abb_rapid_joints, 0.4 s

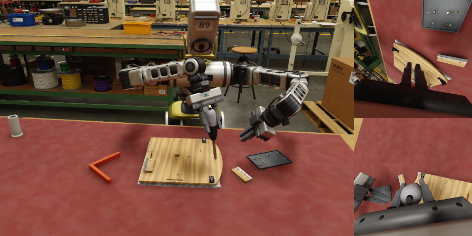R joints 102 17 -79 77 -95 80 -138, 564 1 203, 40 29 -87, 36 -92 -14, 33. L joints 98 35 -96 67 -42 93 -50, 480 130 119, -38 -54 -75, 90 -1 -44, 9. Torso joints 240. Base. Camera 1408 -137 628, -91 2 -42, 2 100 0
T_ROB_R: MoveAbsJ [102.0,17.2,-78.7,76.6,-94.9,80.1,-138.0], vmax, fine, tool0;
T_ROB_R: g_MoveTo 32.8;
T_ROB_L: MoveAbsJ [98.2,35.0,-96.0,67.0,-42.3,93.2,-49.6], vmax, fine, tool0;
T_ROB_L: g_MoveTo 9.1;
Set_torso [240.1];
Set_base [0.0,0.0,0.0];

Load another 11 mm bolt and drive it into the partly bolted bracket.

T_ROB_R: MoveAbsJ [102.6,8.1,-84.2,63.7,-98.7,83.2,-138.7], vmax, fine, tool0;
T_ROB_R: g_MoveTo 23.5;
T_ROB_L: MoveAbsJ [108.2,44.0,-107.2,85.2,-52.4,85.2,-3.7], vmax, fine, tool0;
T_ROB_L: g_MoveTo 9.5;
Set_base [-0.2,0.0,0.0];
